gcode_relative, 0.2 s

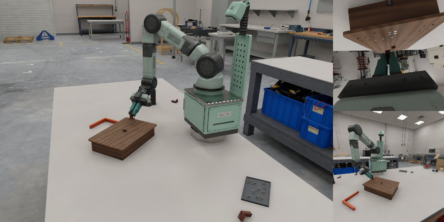R 383 -155 121, 61 57 -55, -68 73 0, 12. Camera 673 1123 659, -33 -87 -37, -94 35 1

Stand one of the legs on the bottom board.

G91 G1 X5.6 Y-29.3 Z-0.7 A1.5 B-1.4 C-1.4 S0.0
